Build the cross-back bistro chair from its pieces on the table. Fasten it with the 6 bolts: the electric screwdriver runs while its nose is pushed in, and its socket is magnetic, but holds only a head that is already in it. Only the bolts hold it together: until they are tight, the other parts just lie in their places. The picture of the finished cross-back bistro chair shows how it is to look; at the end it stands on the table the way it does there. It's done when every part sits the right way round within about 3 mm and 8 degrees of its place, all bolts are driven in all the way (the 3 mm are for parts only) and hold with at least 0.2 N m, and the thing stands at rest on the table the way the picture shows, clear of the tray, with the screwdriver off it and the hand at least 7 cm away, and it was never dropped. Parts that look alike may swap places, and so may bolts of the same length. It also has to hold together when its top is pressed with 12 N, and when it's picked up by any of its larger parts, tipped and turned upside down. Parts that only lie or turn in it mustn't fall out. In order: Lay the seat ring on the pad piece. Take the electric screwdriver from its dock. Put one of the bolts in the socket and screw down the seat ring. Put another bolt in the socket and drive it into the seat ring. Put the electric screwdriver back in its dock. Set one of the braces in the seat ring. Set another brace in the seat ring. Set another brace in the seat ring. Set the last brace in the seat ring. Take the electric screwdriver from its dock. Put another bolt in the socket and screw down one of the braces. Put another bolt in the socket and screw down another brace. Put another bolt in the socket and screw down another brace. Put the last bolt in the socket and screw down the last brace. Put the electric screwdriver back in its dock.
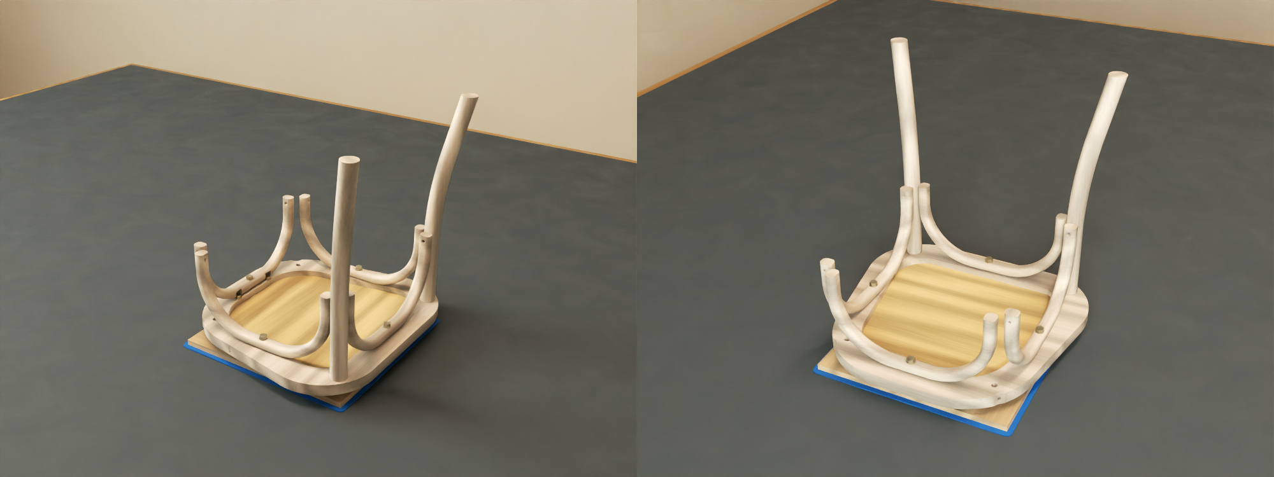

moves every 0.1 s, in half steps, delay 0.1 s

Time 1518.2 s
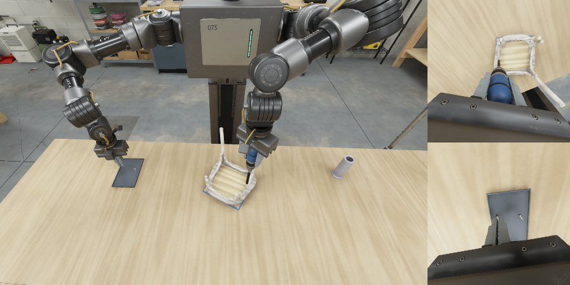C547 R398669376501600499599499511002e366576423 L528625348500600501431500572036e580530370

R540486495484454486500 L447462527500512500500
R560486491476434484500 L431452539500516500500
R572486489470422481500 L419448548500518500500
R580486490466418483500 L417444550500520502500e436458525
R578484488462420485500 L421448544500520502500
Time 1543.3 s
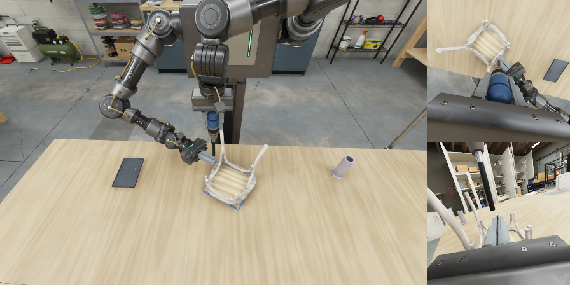C547 R500647362579489439439500421002e393625422 L499605365500600500400500501036e557517378

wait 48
R500498502
R500494506502500500500
R498492510
R498492510
R498490508500498500500
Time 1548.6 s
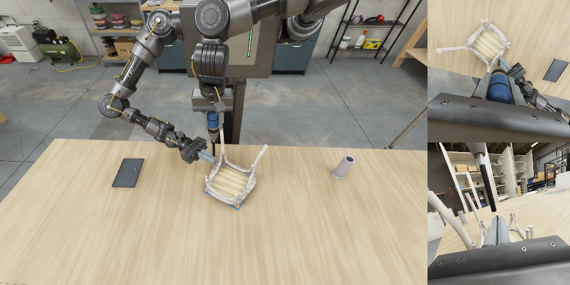C547 R499645363579490439439501421002e392624422 L499605365500600500400500501036e557517378

R500488506
R502488502
R504492500
R506494496
hold
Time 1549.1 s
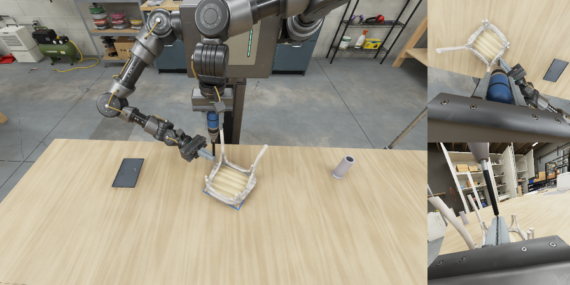C547 R500644364579490440439501420002e391623422 L499605365500600500400500501036e557517378

R504498498502500502500
R502500500506500508500
R500500500510500514500
R498500502512500518500 L500500502500500502500
R498500502514500520500
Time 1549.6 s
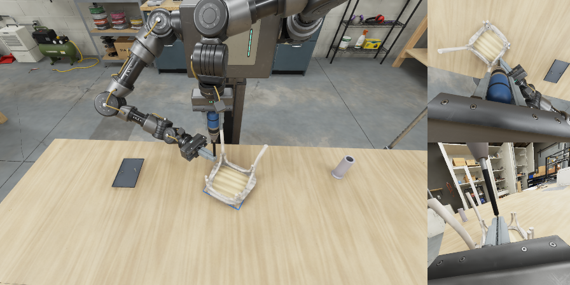C547 R500644364579500439439500421002e389620420 L499605365501600499400501501036e557517379

R498500502516500520500e482464478
R498498502514500516500
R498498502508500510500
hold
hold
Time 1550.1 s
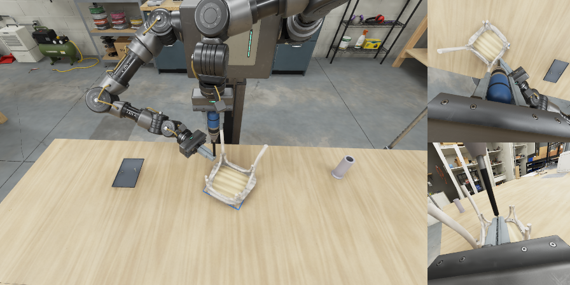C547 R499644364578515440439500421002e386614417 L499605365500600500400500501036e557517379

hold
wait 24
L500498500500510500500
L500498500500524500500
L500500502500534500500
R502498502 L502500502500538500500
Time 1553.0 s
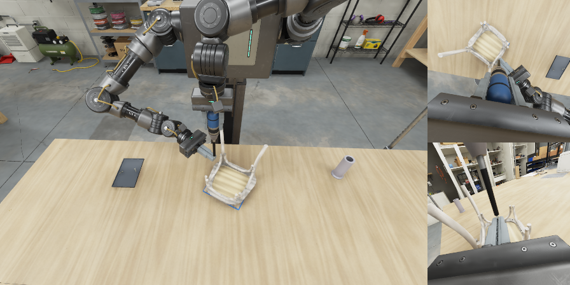C547 R499644364578515440439500421002e386614417 L499605365500600500401500514036e557516379

L502500500500540502500
L502498500500542502500
L500498500500542500500
L500498500500540500500e496486510
L500498500500540500500
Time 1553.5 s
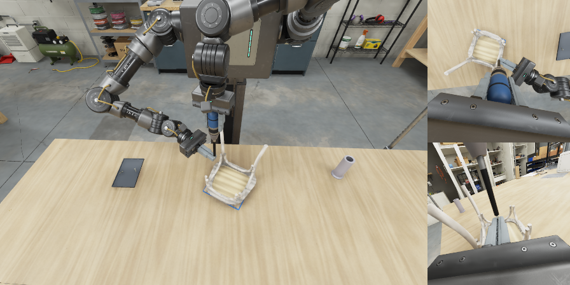C547 R499643364578514440439500421002e386614417 L499605365501600500411501546036e556514381

L500498500500540502500
L500498500500542502500
L500498498500542502500
R500500500 L500498500500540502500
L500498502500540502500
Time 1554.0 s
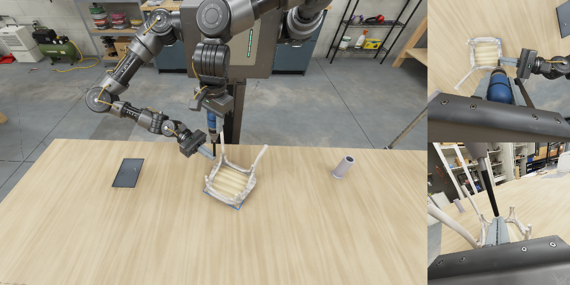C547 R499643364578514440439500421001e386614417 L499605365500600500430500572036e556513382

L500498502498540502500
L500496500500542502500
L500496500500542502500
L500496500500536502500
L498496500500518502500
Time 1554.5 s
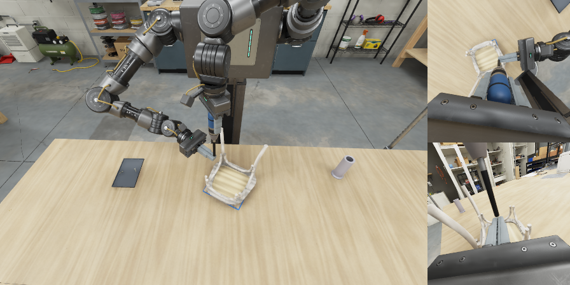C547 R499643364578514440439500421001e386614417 L499605365500600500461500592036e556510383

L498496500500496502500
L498496502500478500500
L498498502500472502500
L500498500500480502500
hold
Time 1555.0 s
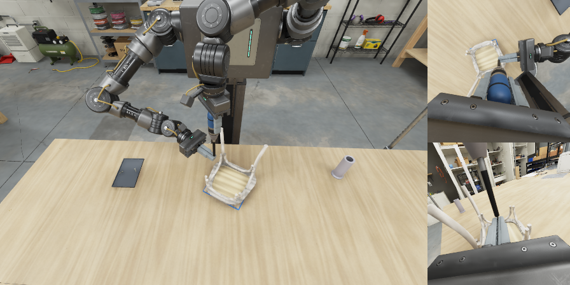C547 R499643364579514440439500421001e386614417 L499605365500600500450500587036e556511383

L500496500
hold
hold
hold
hold
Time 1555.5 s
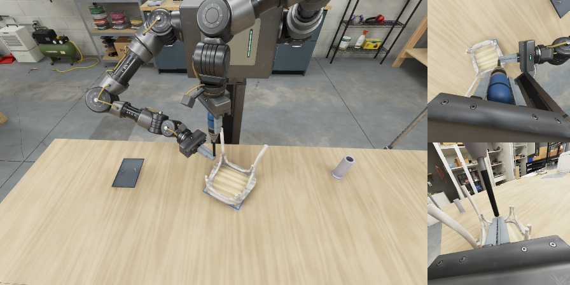C547 R499643364578514440439500421001e386614417 L499605365500600500450500587036e556511383

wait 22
L500498500500498502500
L500498500500488502500
L500496500500476502500
L500496500500468502500
L500498500500462502500e500502498
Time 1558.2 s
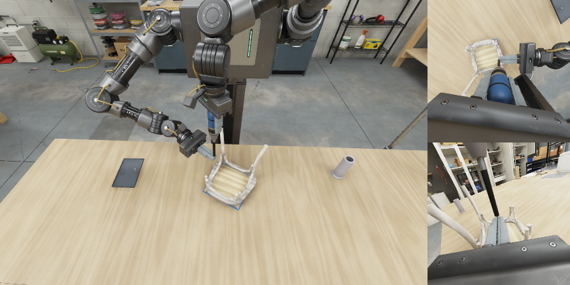C547 R499643364578514440439500421001e386614417 L499605365500600500439500579036e556512382

L500498500500460502500
L500498502500458500500
L498498502500460500500
L498498502500458500500
L498498500500460500500
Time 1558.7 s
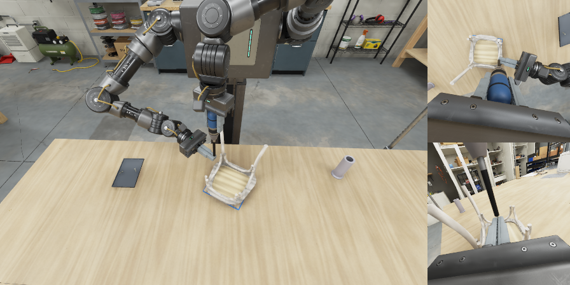C547 R499643364579514440439500421001e386614417 L499605365500600500416500554036e556513381

L498498500500460502500
L498498500500460502500
L500498502500458502500
L500498502500460502500
L500498502500458502500
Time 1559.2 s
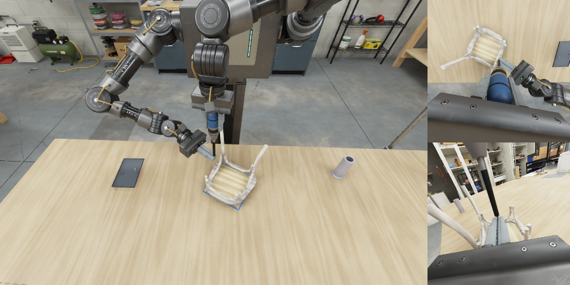C547 R499644364579514440439500421001e386614417 L499605365500600500402500522036e557516379

L498498500500460500500
L498498500500460500500
L498498502500466500500
L498498502500474502500
L500496502
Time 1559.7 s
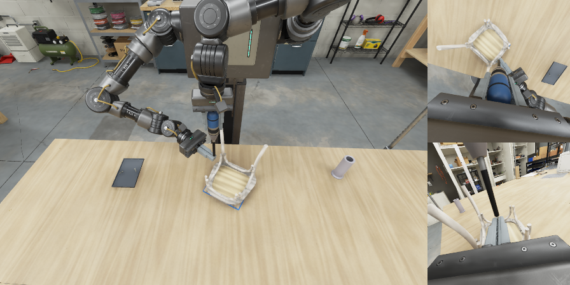C547 R499644364579514440439500421001e386614417 L499605365500600500400500492036e557518378

L500496502500496502500
hold
hold
hold
L500498500
hold
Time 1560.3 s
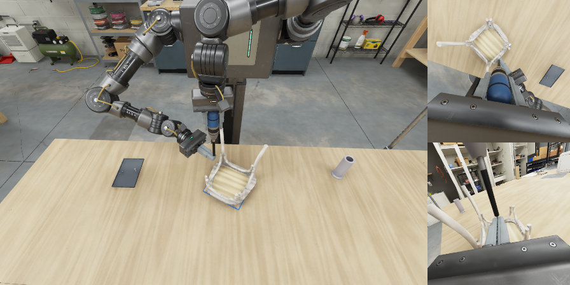C547 R499643364579514440439500421001e386614417 L499605365500600500400500490036e557518378

hold
hold
hold
hold
hold
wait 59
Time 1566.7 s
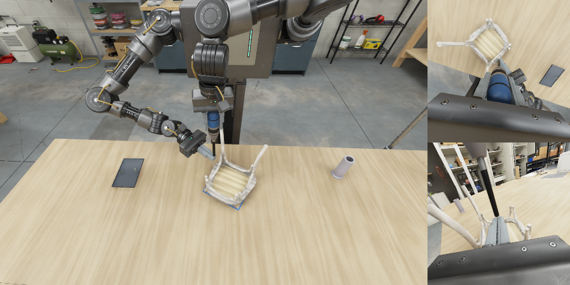C547 R499643364579514440439500421001e386614417 L499605365500600500400500490036e557518378

hold
hold
hold
hold
hold
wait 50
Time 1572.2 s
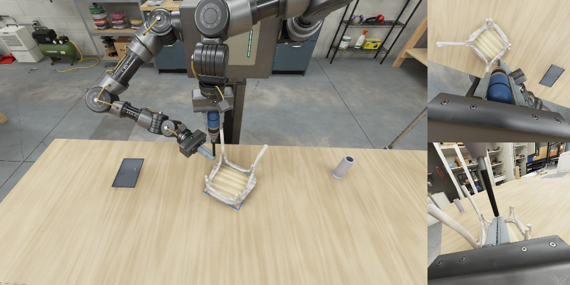C547 R499643364579514440439500421001e386614417 L499605365500600500400500490036e558518378

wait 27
R502500500500500500514
R502500500500500500511
hold
hold
hold
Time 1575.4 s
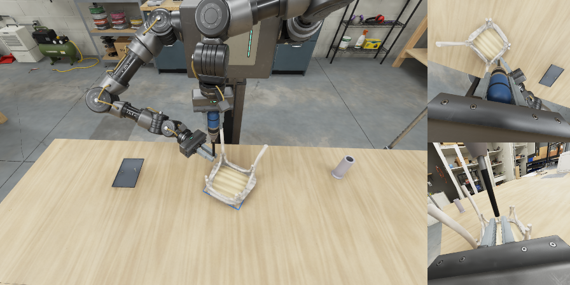C547 R499644364579514440439500421012e386614417 L499605365499600500400499490036e558518378

hold
L500498500500500498500
R496500504
R492500508
R482502512504500498500
R472502515512502496500
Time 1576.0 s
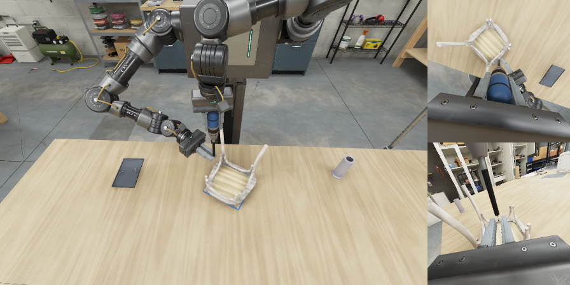C547 R498644365579514440439501421012e385613418 L498605365500600500401500490036e557518378

R458506517528506493500 L500500502
R446510515548510487500 L500508502
R436516511566516481500 L498526504
R430522507580522478500e454432513 L498550502
R432524507582528478500 L498572502
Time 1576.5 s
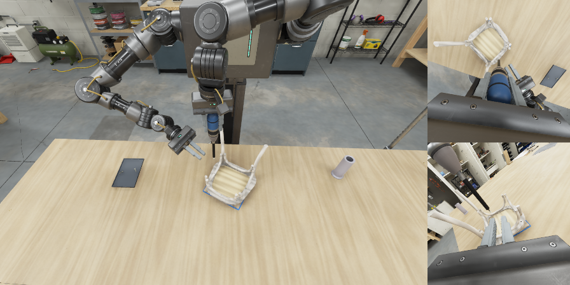C547 R484647368575531442434540436012e375603423 L498610365500600500400500490036e556521377

R432522507582532480500 L502582502502500502500e494552478
R434522509580536482500 L504578502
R430524507580540482500 L502564500
R430526505578546484500 L500544498
R430524505574548485500 L498524498
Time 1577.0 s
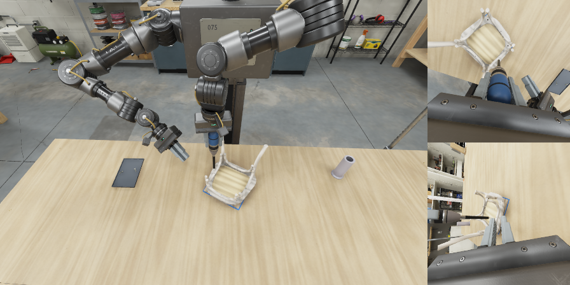C547 R467653370565557450434575500012e367589426 L498628365499600501400499490036e555533372

R430522505572552487500e488450498
R430522505572558487500 L500500500
R434520507568562491500
R438520511564564493500
R438520509560566495500
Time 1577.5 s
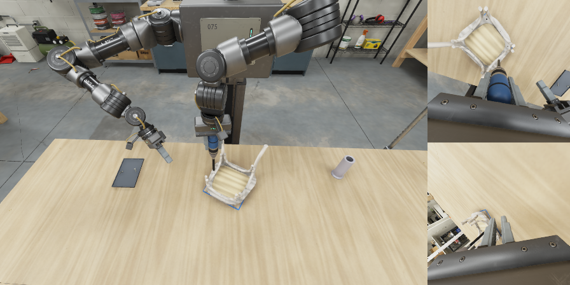C547 R451658371549578461458560568012e365579426 L498629365499600501400499490036e555534372

R430522507560572497500
R426522507558576501500e506474476
R424522507556578503500
R426520507550578507500
R430520505544578509500
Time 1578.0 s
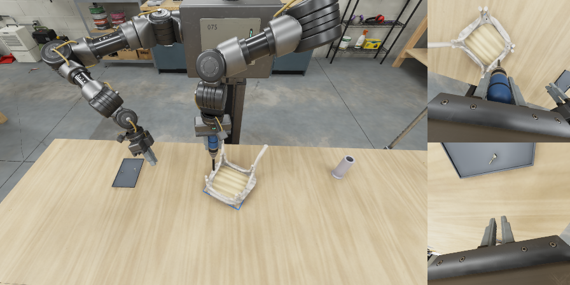C547 R432663373529593477514519597012e366574422 L498629365499600501400499490036e555534372

R432518503540580513500
R430518505538584515500e519488462
R434518507534582517500
R438518507528576519500
R452514507522560516500
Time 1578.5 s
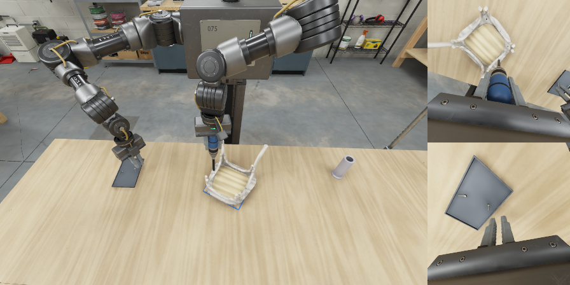C547 R416668374507600494572499569012e370572415 L498629365499600501400499490036e555534372

R466512505514544512500
R482506504508524508500
R492502502
hold
R502500500500500500500
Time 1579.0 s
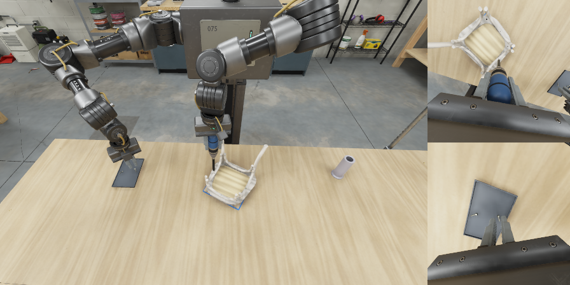C547 R411669375500600500585500553012e371573412 L498629365499600501400499490036e555534372

R502500500
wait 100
L502500500
L502502500
L502504498
L502504498
L502504500
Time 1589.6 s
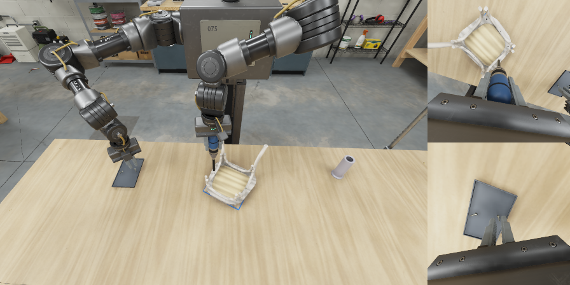C547 R411669375500600500585500553012e372573412 L498630365499600501400499490036e555535372

L502504500
hold
L502500500
hold
hold
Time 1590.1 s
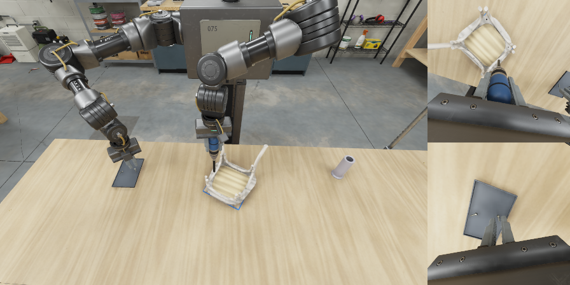C547 R411669375500600500585500553012e372573412 L499631365499600501400500490036e555536372

hold
hold
hold
hold
hold
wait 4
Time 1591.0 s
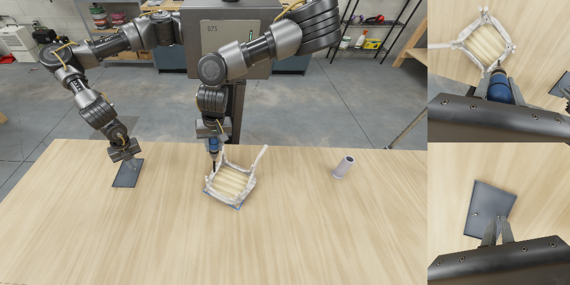C547 R411669375500600500585500553012e372573412 L499631365499600501400499490036e555536372

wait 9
L500500500
L500502500
L500504500
L500504500
L500504502
L498502502
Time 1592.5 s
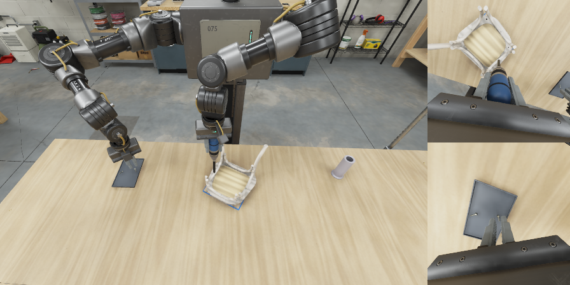C547 R411669375500600500585500553012e372573412 L499632364499600501400500490036e555536371

L498502502
hold
hold
hold
hold
hold
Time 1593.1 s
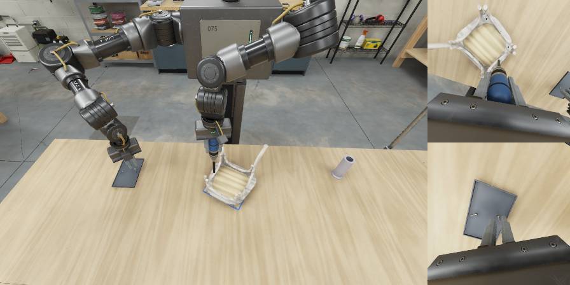C547 R411669375500600500585500553012e372573412 L498633365500600501400500490036e554537371

hold
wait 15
L500500502
hold
hold
L502500500
